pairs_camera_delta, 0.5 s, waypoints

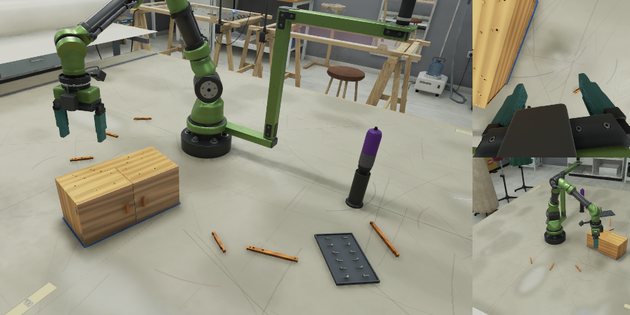R -391 -61 910, -7 88 47, -99 -13 9, 89. Camera 1348, 6 -86 -51

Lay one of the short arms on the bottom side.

position x=-11 y=-14 z=+61 rotation rx=-5.3 ry=+25.5 rz=+16.3 grip=+1
